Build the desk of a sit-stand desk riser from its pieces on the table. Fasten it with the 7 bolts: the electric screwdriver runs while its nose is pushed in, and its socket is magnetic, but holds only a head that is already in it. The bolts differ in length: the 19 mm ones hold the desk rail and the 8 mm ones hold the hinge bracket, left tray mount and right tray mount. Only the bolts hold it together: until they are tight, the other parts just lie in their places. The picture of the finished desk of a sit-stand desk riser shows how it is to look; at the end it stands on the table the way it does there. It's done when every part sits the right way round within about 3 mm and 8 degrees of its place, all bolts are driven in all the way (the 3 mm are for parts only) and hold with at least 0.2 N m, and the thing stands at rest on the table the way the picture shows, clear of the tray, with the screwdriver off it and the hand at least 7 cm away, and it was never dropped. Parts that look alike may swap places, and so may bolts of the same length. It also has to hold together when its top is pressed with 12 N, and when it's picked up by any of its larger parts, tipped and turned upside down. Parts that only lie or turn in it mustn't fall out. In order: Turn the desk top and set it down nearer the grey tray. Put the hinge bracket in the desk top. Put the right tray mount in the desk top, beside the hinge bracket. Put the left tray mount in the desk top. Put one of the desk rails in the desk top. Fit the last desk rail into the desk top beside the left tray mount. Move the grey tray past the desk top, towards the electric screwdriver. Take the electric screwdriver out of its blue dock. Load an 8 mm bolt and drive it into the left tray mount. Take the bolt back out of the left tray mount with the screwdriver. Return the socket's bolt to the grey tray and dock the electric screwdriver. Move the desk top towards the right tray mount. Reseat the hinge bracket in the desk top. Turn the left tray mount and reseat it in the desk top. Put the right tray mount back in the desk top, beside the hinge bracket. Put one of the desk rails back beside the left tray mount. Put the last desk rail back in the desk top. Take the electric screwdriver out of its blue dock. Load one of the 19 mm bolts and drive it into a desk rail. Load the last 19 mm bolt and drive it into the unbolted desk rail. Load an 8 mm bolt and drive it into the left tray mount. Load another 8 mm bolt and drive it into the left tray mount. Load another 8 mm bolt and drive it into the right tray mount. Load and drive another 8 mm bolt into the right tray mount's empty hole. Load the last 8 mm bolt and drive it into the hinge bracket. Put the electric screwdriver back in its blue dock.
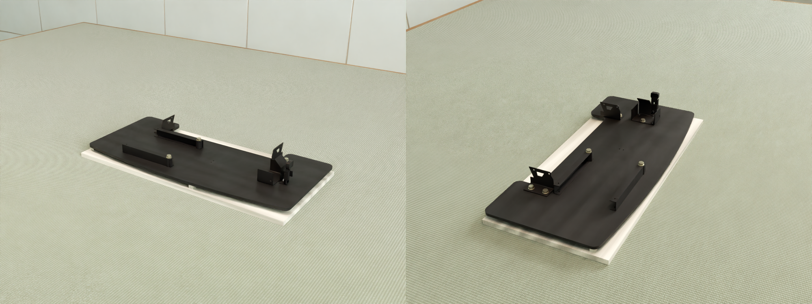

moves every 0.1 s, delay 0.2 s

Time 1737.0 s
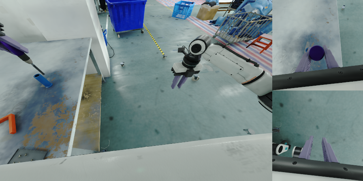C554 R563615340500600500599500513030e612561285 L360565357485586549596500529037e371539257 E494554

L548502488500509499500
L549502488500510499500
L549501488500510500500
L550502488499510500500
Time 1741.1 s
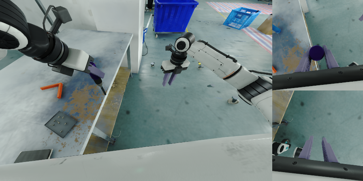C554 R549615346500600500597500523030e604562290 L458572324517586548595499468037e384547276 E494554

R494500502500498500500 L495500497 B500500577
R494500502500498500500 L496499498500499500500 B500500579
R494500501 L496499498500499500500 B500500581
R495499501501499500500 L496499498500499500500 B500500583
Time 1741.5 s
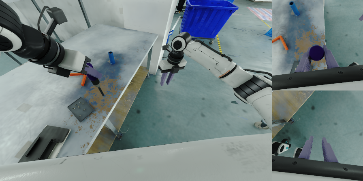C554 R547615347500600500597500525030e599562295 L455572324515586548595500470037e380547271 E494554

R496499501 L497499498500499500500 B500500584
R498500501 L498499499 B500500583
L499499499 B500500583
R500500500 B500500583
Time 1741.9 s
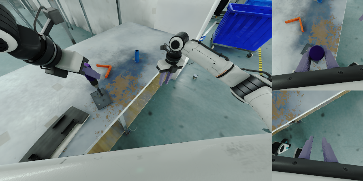C554 R544615348500600500596500527030e600563293 L454572323515586548596499471037e381547274 E494554

B500500582
R501500500 L501499500 B500500581
R503500499 L502499501 B500500579
R503499499 L503499501 B500500577
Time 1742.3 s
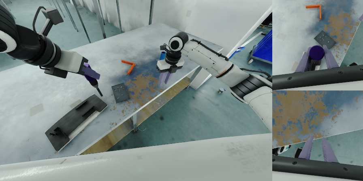C554 R544615348500600500596500527030e599563293 L454572323515586548596499471037e381547273 E494554

R504499499500501500500 L503499501500501500500 B500500574
R505500498 L503499501 B500500571
R506500497500501500500 L505499502500501500500 B500500567
R507500498500502500500 L506499502500501501500 B500500564
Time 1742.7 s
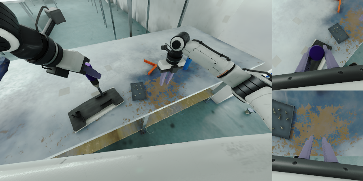C554 R546615348500600500597500526030e600563293 L455572323515586548596499471037e382547274 E494554

R508500498500502500500 L506499502500502501500 B500500560
R508500497500502500500 L507499502500502500500 B500500555
R508500496 L508499503500502499500 B500500550
R510500496500502500500 L508499503500502500500 B500500545
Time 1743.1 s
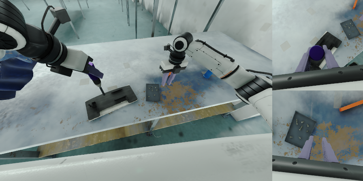C554 R549615347501600500597499523030e602563292 L457572324516586548595500468037e383547275 E494554

R510500496e510496493 L508499503500502500500 B500500540
R510500496500502501500 L509499503500502500500 B500500535
R511500496500503500500 L510500503500503500500 B500500529
R511500495500503500500 L510499503500503500500 B500500523
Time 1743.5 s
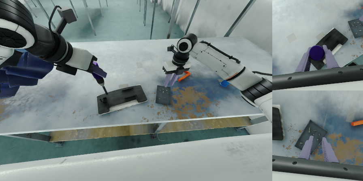C554 R553616345500600500598500521030e605563290 L461573326518586547594499466037e385547276 E494554

R512500495500503500500 L510498503500502500500 B500500517
R512500495500503500500 L511499503500502500500 B500500511
R512500495500503500500 L511499503500503500500
R512500495 L510499503500503500500
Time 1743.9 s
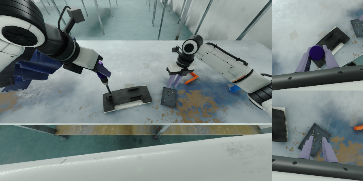C554 R558616343501600500599499516030e608562288 L465573327519587546593499462037e387547278 E494554

R510500495500502500500 L508499502501502500500
R505500497 L505499501
R502500499 L502499500500501500500
hold
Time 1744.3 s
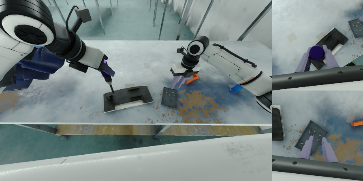C554 R562616341500600500599500513030e611561285 L469573328521586546591500459037e389548280 E494554

hold
hold
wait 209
R499501499500503500493
R498504499500509500500
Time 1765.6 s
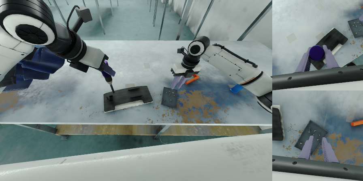C554 R563616340501600500599499513030e612561285 L469573328521586546591500458037e390548280 E494554

R495507498500517500483
R493510498500526500500
R492513497500530500500
R493516497500528500500
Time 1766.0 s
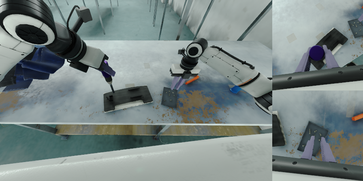C554 R561618340501600500600499493014e611563285 L469573328521586546591500458037e390548280 E494554

R494517498500522500500
R497517499500512500500
R499514499
R500507500
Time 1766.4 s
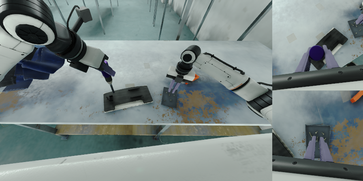C554 R558625339501600500590499457013e609567285 L469573328521586546591500458037e390548280 E494554

R500502500
hold
hold
hold
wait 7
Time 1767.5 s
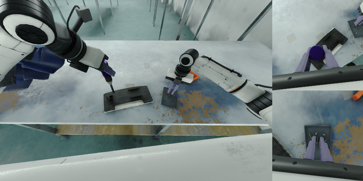C554 R558628339501600500590499456013e609569284 L469573328521586546591500458037e390548280 E494554

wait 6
R500500500500500500496
R500502499
R500505499
R501506499
R500506500
R500504500
R500503499
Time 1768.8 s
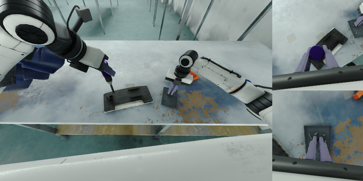C554 R558630338501600500590499456009e609569283 L469573328521586546591500458037e390548280 E494554

R501503499
R501502500
R500502500
R500503500
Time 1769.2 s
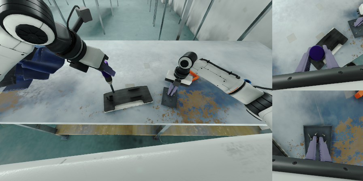C554 R558631338501600500590499456009e609570283 L469573328521586546591500458037e390548280 E494554

hold
hold
R500502500500501500491
hold
R500502500500500500500
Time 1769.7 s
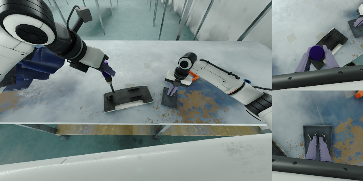C554 R558632338501600500590499456009e609570283 L469573328521586546591500458037e390548280 E494554

hold
hold
hold
hold
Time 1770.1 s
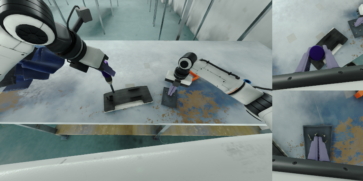C554 R558632338501600500590499456002e609570283 L469573328521586546591500458037e390548280 E494554

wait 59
R500499500
R500490500500501501500
R498483499498504504500 L503499500500499499500
R496487495492510510500 L511500500500497498500
R493494493487516516500 L520501502499494496500
R492498492485520520500 L531502504499491493500
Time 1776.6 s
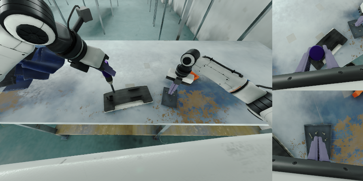C554 R558628338498600499588501453002e609569283 L470573328522586546591499459037e390548281 E494554

R492499493484521520500 L540502503499489491500
R492498493484521520500 L545503502499488490500
R491498494485520520500e507506488 L546503503499487489500
R491497495485520520500 L546502502499487489500
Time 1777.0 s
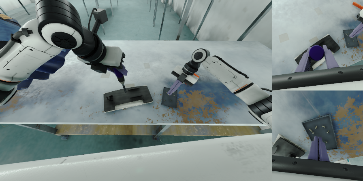C554 R554626335464591480567511426002e610571280 L485574330524585548596488473037e400550287 E494554

R491496496485521520500 L546502502499487490500
R493496496485520519500 L546503502499488490500
R495496497487518517500 L545503502499488490500
R495497498490514513500 L544503503499487490500
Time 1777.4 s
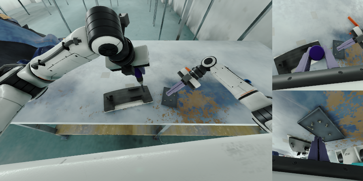C554 R551625332432570478537507407002e613574275 L506576331527582551596473493037e418553294 E494554

R497498499493509509500 L542504503499488490500e536504503
R498499500497504505500 L533511503500492493500
L522515502500496496500
L512514501
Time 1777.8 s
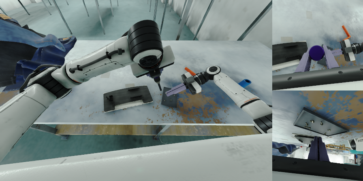C554 R549624332417554484519499402002e614578269 L525578332528579555591460511037e435555297 E494554

R500500499 L506511501
L503508501
L502505501
L501502500
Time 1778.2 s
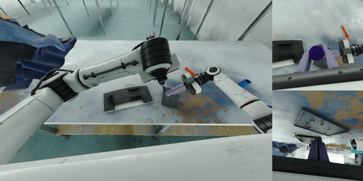C554 R549624332417553484519499402002e614578268 L530584333528578555590458513037e440558296 E494554

hold
hold
hold
hold
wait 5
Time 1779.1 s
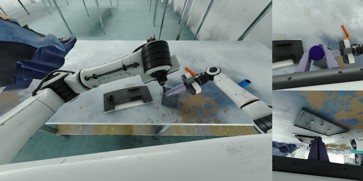C554 R549624332417553484519499402002e614578268 L530585333529578555590458513037e441559296 E494554

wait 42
L502501499
L504503498
R500499500 L504503498
L502501499
hold
L500500500
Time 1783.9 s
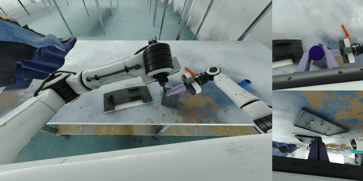C554 R549624332417553484519499402002e614578268 L532587333529578555590458513037e442560296 E494554

L501501500
hold
L500500499
L500500499
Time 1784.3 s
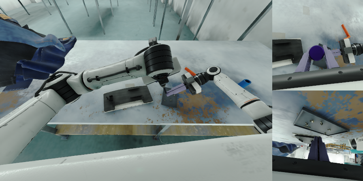C554 R549624332417553484519499402002e614578268 L532587333529578555590458513037e442560295 E494554

hold
L501500500
L501501500
hold
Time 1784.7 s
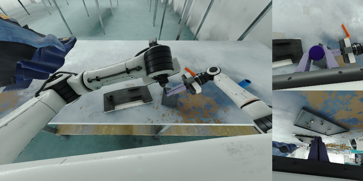C554 R549624332417553484519499402002e614578268 L532588333529578555590458513037e442560295 E494554

L501501499
R500499500 L501501500501501500500
L502501500503507500500
L503500501506513501500
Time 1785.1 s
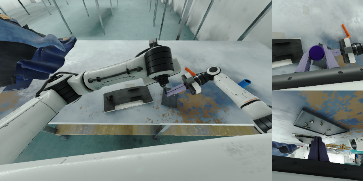C554 R549624332417554484519499402002e614578268 L532588333529578556590458513037e442561295 E494554

L503500500507516501500
L502499499508517501500e479498499
L503499499508517501500
L503499499507516502500
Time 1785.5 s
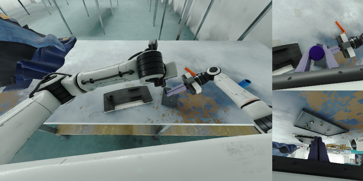C554 R549624332417554484518499402002e614578268 L533588333539574556591459491037e437561295 E494554

L504499499507516502500
L503499499506515501500
L501499500502504500500
L500500500497493499500
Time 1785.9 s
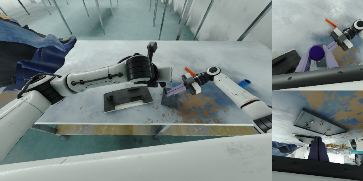C554 R549624332417554484519499402001e614578268 L534588332550568553586464464037e428561295 E494554

L499500501495490499500
L499500501496493498500
L499500500501502499500
L501499499505511501500
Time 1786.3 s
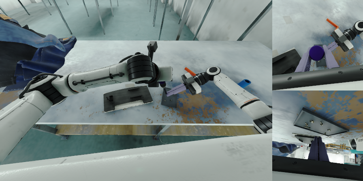C554 R549624332417554484519499402001e614578268 L534588332548570554588463470037e429561295 E494554

L502499498507516501500e483495499
L503498498508517501500
L503498498507516502500
L503498498507516502500
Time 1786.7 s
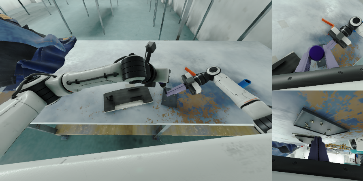C554 R549624332417554484519499402001e614578268 L535587332556566550582466454037e425560294 E494554

L502499498507517501500
L502499498507517501500
L502499498507516501500
L502499498506514501500
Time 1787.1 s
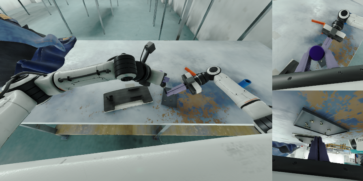C554 R549623332417553484519499402001e614578268 L535587332566562542568474432037e419558293 E494554

L501500499501503500500
L500501501496492499500
L500501501495488499500e508503501
L499501501495489498500
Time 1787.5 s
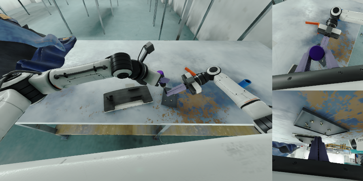C554 R549624332417554484519499402000e614578268 L536587331570561537559480422037e416556293 E494554

L499501500497494499500
hold
hold
hold
